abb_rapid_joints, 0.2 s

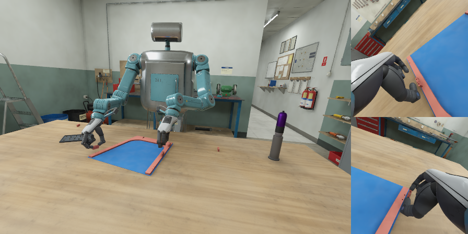R joints 34 10 -17 70 11 -51 40, 631 -186 27, 15 34 -93, 95 -32 3, 13, tips 17 28 107, 17 67 108, 6 45 63. L joints 39 13 -38 82 10 -68 33, 585 117 53, 1 -2 -100, -100 7 -2, 21, tips 17 -21 106, 17 -72 108, 6 -44 74. Torso joints 318. Base. Camera 1230 280 353, -96 -17 -24, -18 98 4
T_ROB_R: MoveAbsJ [34.0,9.8,-16.9,70.3,11.1,-50.6,39.6], vmax, fine, tool0;
T_ROB_R: g_MoveTo 13.3;
T_ROB_R: Set_thumb [16.7,27.8,106.5];
T_ROB_R: Set_index [17.3,67.2,107.7];
T_ROB_R: Set_middle [6.1,45.0,62.6];
T_ROB_L: MoveAbsJ [39.3,12.8,-37.7,81.5,10.3,-67.8,32.9], vmax, fine, tool0;
T_ROB_L: g_MoveTo 21.5;
T_ROB_L: Set_thumb [17.0,-21.5,106.3];
T_ROB_L: Set_index [16.6,-72.3,107.6];
T_ROB_L: Set_middle [6.3,-43.7,73.8];
Set_torso [318.3];
Set_base [0.0,0.0,0.0];

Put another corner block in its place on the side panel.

T_ROB_R: MoveAbsJ [35.4,9.8,-19.0,66.8,12.0,-47.7,39.9], vmax, fine, tool0;
T_ROB_R: g_MoveTo 0.0;
T_ROB_R: Set_thumb [16.9,33.8,104.4];
T_ROB_R: Set_index [18.1,61.9,105.9];
T_ROB_R: Set_middle [6.1,44.9,62.9];
T_ROB_L: Set_thumb [17.4,-21.6,106.4];
T_ROB_L: Set_index [16.4,-72.3,107.6];
T_ROB_L: Set_middle [6.3,-43.7,73.9];
Set_base [0.0,-0.1,0.0];
